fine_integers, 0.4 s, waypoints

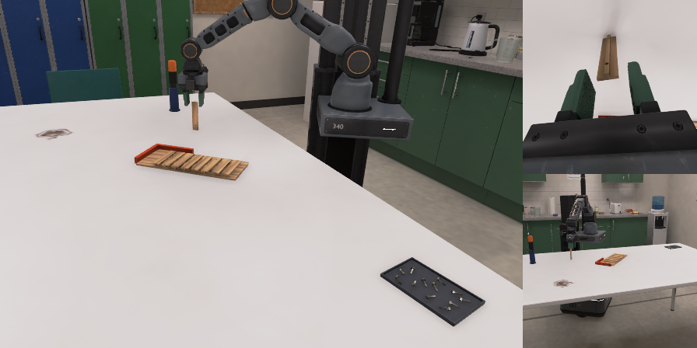R 82 -566 111, -6 0 -100, 0 100 0, 42. Base. Camera 1481 -216 469, -91 -6 -41, -8 100 3
8202,-56616,11066,23,-30862,53,4169,0,0,0

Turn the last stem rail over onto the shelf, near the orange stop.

9486,-56604,10051,46,-26042,45,4169,-3,0,-5
